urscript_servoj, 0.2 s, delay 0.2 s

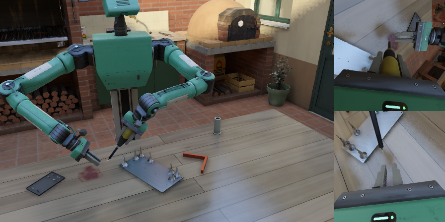R joints 65 57 -89 97 -70 37 125, 593 -205 869, 18 68 -71, 97 -26 0, 14. L joints 76 19 -82 81 102 -64 28, 616 -77 981, -13 -57 -81, -42 -71 57, 34. Torso joints 683. Base. Camera 1768 -149 1637, -88 21 -42, 24 97 -2
servoj([1.1277, 0.9875, -1.5614, 1.7016, -1.2174, 0.6478, 2.1818]) # right
rq_move(223) # right
servoj([1.3265, 0.3285, -1.4395, 1.4218, 1.7755, -1.1192, 0.4941]) # left
rq_move(176) # left
set_torso([0.683])
set_base([0.000, 0.000, 0.0000])

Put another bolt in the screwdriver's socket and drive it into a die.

servoj([1.2174, 1.0671, -1.6530, 1.7318, -1.3933, 0.7825, 2.3581]) # right
servoj([1.4800, 0.4071, -1.6073, 1.6823, 1.5934, -1.2768, 0.7736]) # left
rq_move(254) # left
set_base([0.000, 0.000, 0.0002])
